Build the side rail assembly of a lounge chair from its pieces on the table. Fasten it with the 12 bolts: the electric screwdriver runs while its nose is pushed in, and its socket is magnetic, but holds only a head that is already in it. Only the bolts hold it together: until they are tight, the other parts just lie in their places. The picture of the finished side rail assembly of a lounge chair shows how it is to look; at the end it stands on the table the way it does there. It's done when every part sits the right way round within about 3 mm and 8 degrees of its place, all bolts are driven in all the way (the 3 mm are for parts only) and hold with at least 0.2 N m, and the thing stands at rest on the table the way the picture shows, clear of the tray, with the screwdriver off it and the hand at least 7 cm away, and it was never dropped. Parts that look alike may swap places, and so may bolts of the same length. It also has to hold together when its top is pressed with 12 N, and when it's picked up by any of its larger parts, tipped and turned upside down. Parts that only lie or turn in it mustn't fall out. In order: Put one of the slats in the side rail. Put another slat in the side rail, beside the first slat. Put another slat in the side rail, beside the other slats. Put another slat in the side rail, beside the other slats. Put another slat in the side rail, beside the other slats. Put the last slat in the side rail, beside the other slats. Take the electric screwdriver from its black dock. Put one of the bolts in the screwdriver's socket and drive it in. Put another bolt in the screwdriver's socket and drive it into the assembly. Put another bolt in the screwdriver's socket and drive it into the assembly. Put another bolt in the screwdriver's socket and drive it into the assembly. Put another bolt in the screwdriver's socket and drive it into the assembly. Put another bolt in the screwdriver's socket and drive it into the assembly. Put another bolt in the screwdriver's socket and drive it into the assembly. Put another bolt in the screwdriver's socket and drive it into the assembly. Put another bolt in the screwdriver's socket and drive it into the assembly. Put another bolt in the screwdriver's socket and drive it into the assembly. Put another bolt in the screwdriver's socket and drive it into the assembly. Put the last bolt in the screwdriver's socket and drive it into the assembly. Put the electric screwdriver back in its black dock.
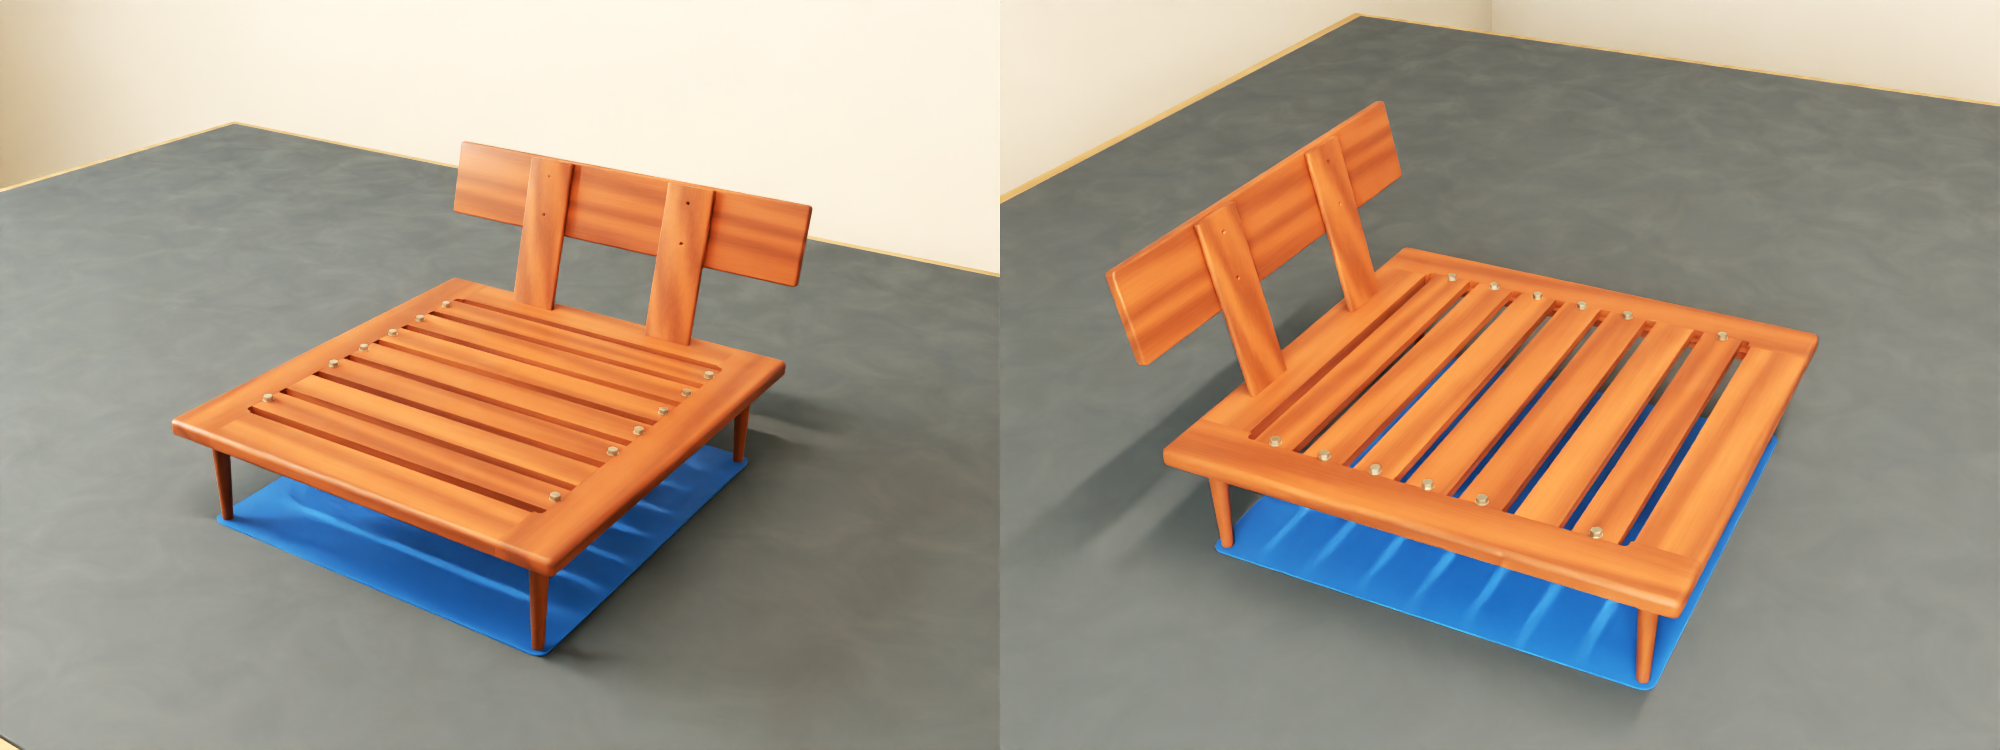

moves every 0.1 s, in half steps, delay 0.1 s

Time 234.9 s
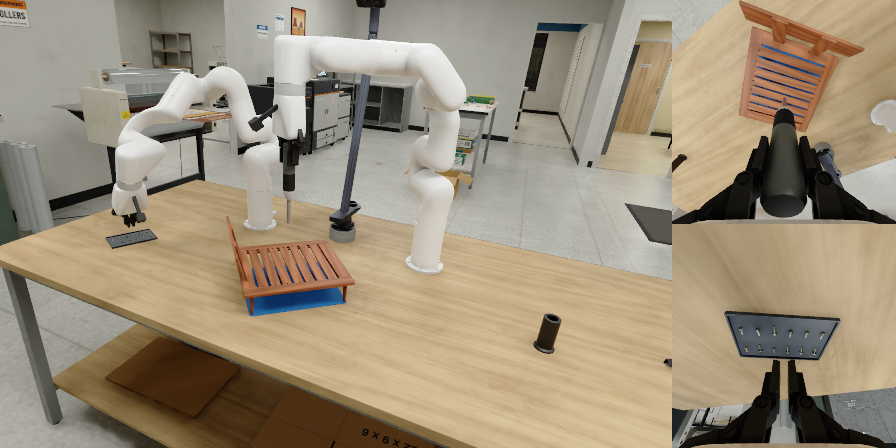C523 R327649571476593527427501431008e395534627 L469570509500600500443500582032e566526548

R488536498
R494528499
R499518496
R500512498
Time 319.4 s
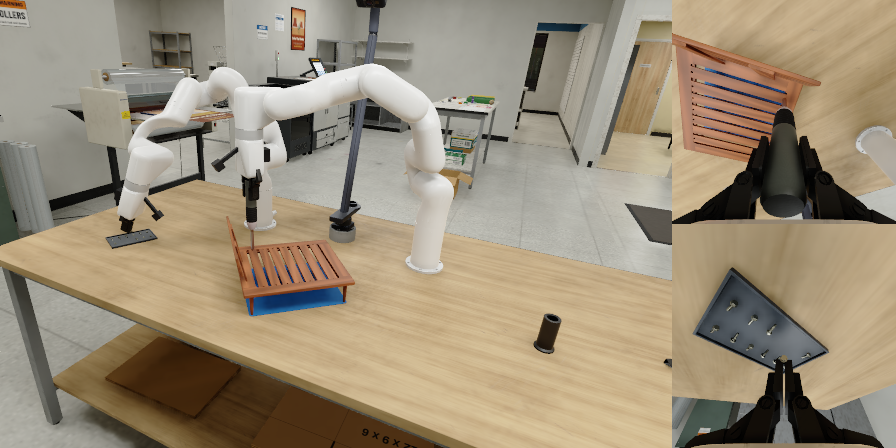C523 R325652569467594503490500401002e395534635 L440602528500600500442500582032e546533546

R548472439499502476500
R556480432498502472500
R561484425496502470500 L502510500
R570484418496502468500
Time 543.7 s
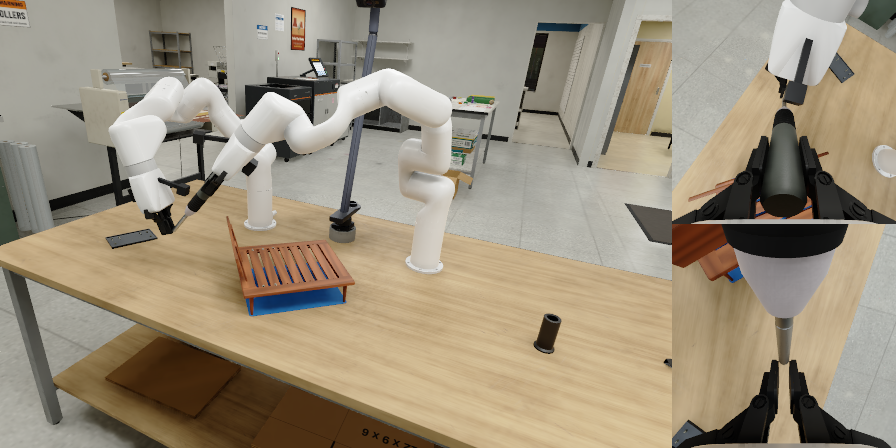C523 R387621504531595495484500401008e379546613 L420588499437577510495483598032e555532533

R496506501500502500500 L502494500
R492508503 L506488499
R487510506500506502500 L516484496500498500500
R481514511500516502500 L526480495499498496500
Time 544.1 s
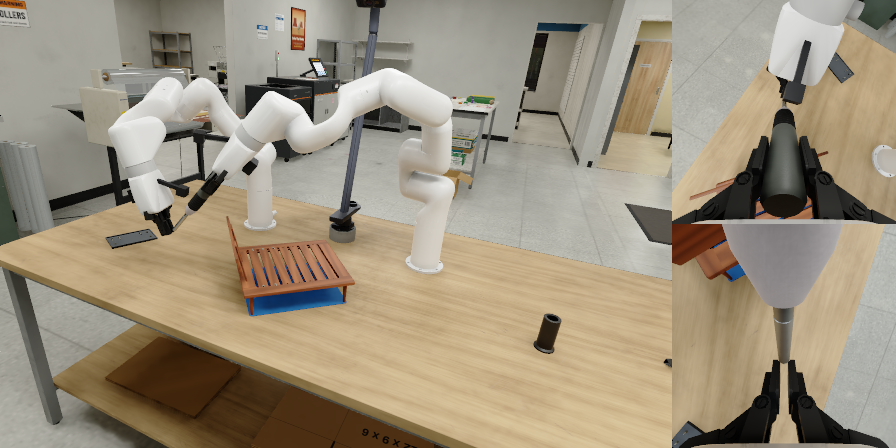C523 R386622504531595495483500401008e378546613 L421587499436577510494483598032e555532533

R474516518501528504500 L539478493499496492500
R465520527503540508500 L553468487499492490500
R460522534505552509500 L568462481498490488500
R453522541506566511500e552458529 L578462478500488484500
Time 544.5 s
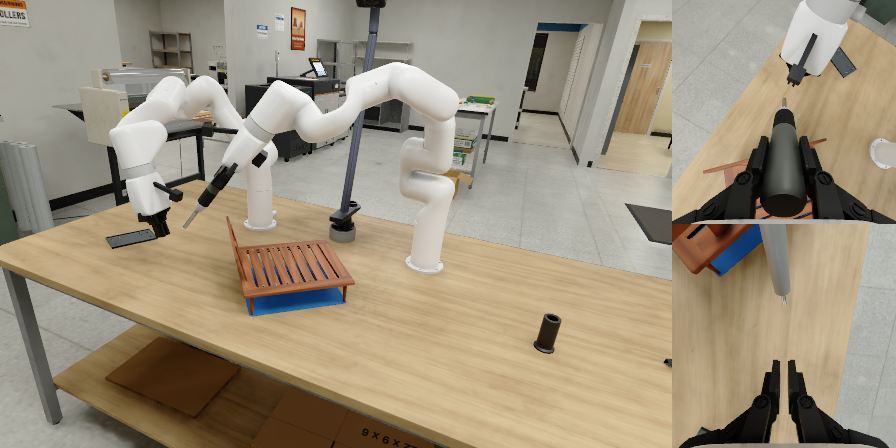C523 R381626508526596491464501407008e381543617 L429582497440580507490484598032e560529538

R448520549508574511500 L584460479500486482500
R450518551510578511500 L590458480499484480500
R447518556511584509500 L596456479499484478500
R449516555513584508500 L596460479501484478500
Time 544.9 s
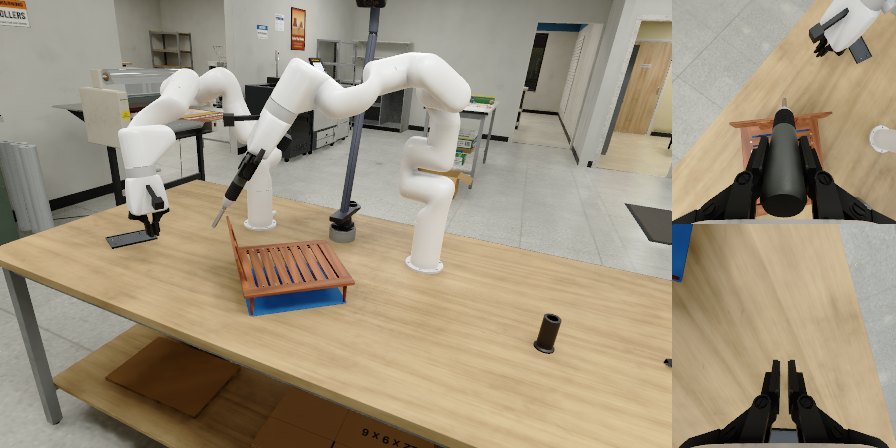C523 R370631518511598487420501440008e393534622 L447573493451587501478487597032e568526547

R447518559515584506500e562474478 L592468478501484478500
R451518557514584502500 L578482478501484478500
R449520557516584500500 L558502480503482475500
R445520558516584498500 L546524480504482473500
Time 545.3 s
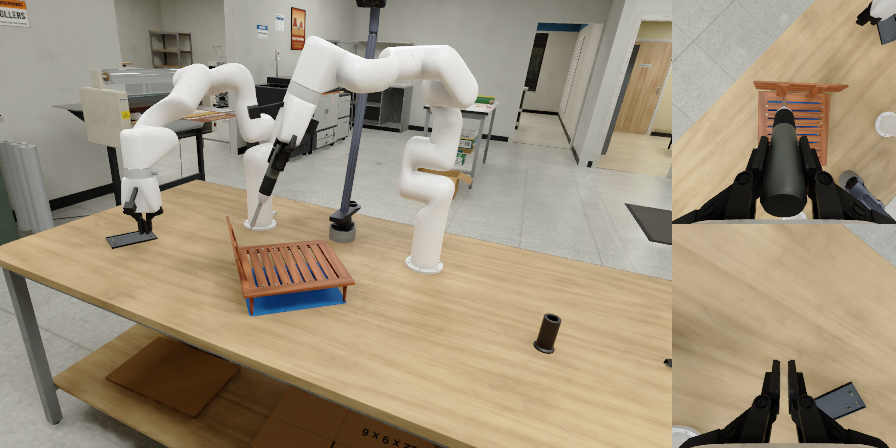C523 R359635531501600494400501499008e405529618 L466567488466594496465491593032e573525552

R445522556516582496500 L532546482505482475500
R445524558515584494500 L516568484507482475500
R449522553513584490500e466516499 L502576488505484477500
R450520549511586489500 L497578490505486479500
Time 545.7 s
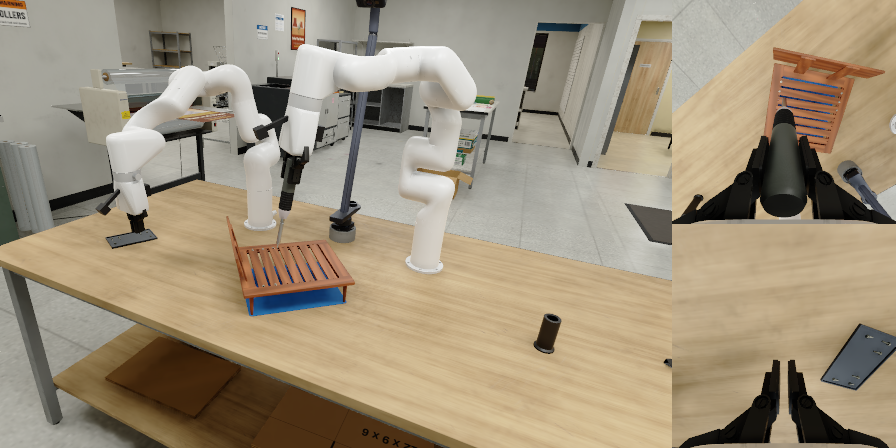C523 R347639543504600505419500559008e400531618 L473576484485599496451496587032e570525547

R451518545508582487500 L497566494504488485500
R450518549508584487500 L496556497503492490500
R449520553506584485500e467520512 L496542497501496494500
R450518549502584484500 L497528496
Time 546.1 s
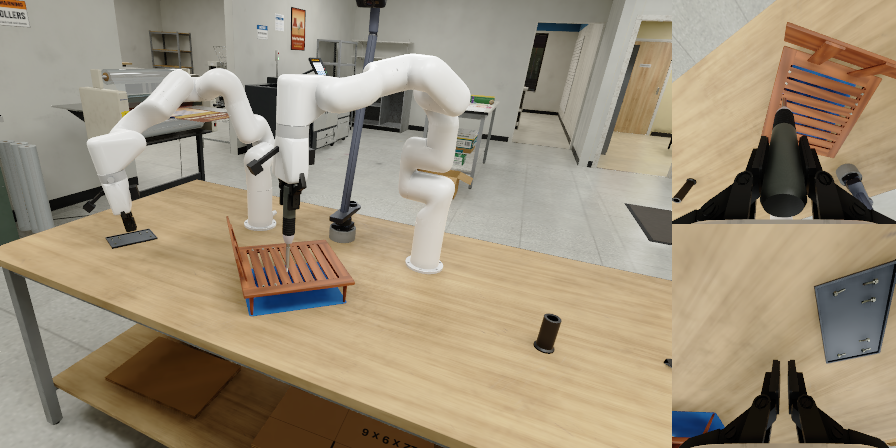C523 R336644554517598505471500596008e392535619 L473591483498600499443500582032e565527540

R452518547498582484500 L500518500502498500500
R453520545496580486500 L500508500
R455524542496576486500e483512520 L502504498500500500500
R459522538495564491500 L502500500
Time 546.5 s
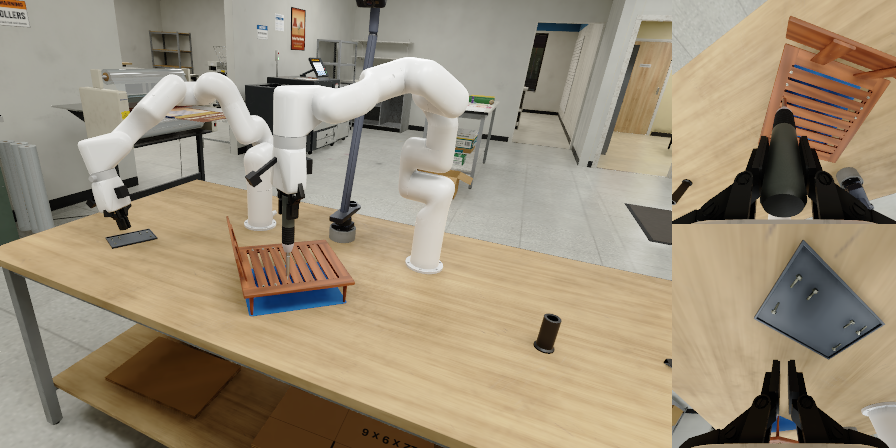C523 R325648564528596490534500594008e386539624 L473596482499600499442500582032e564528538

R466522529493552493500
R473528528495540495500
R484526516496526497500
R491522505498514498500
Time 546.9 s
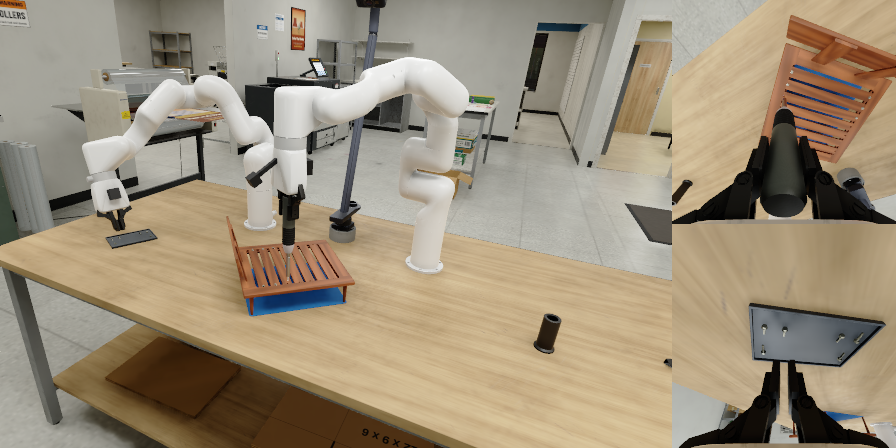C523 R317653571527593475568499573008e383542628 L473596482499600499442500582032e564528539

R493520507500508500500
R498514502
R498506502
hold
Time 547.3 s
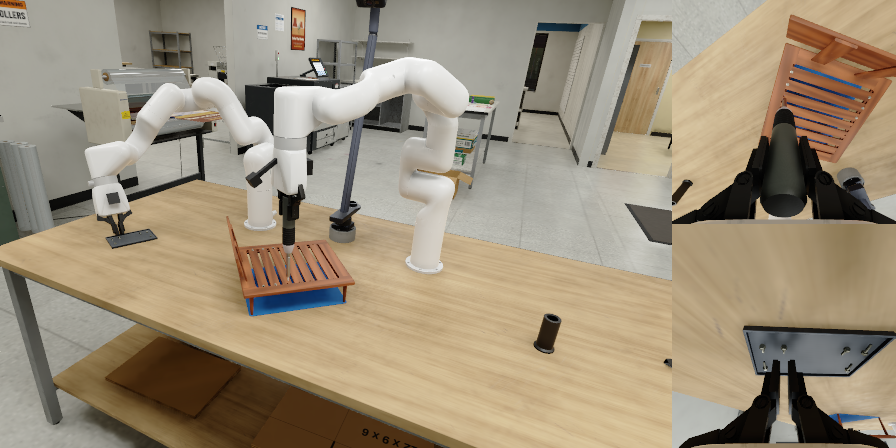C523 R316657572526593473574499568008e381544629 L473596482499600499442500582032e564528539

hold
R500500500
hold
hold
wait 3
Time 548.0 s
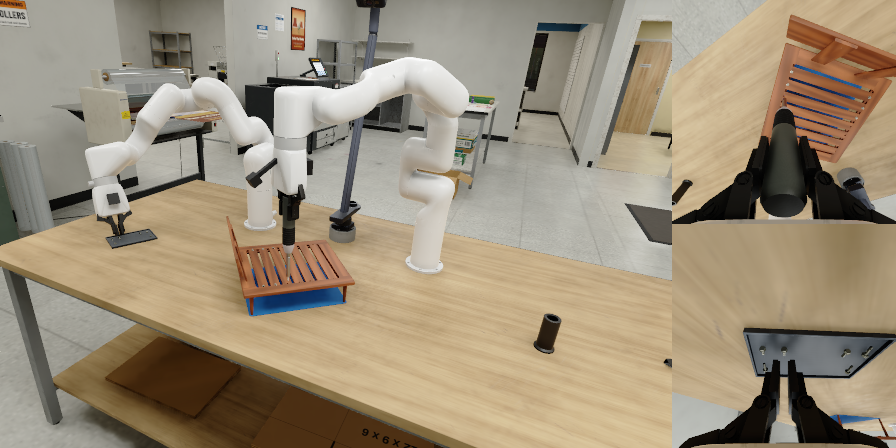C523 R316658573526593473573500568008e381544629 L473596482499600499442500582032e564528539

hold
hold
hold
hold
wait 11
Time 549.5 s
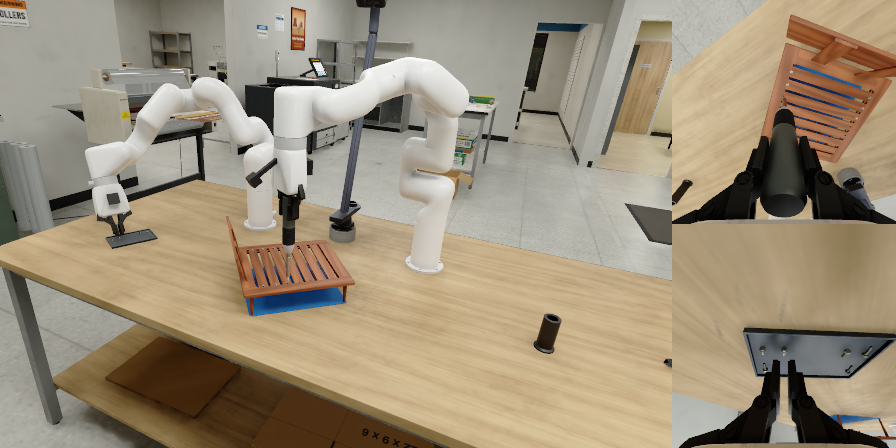C523 R316658573526593473573500568008e381544629 L473596482499600499442500582032e564528539

hold
hold
hold
hold
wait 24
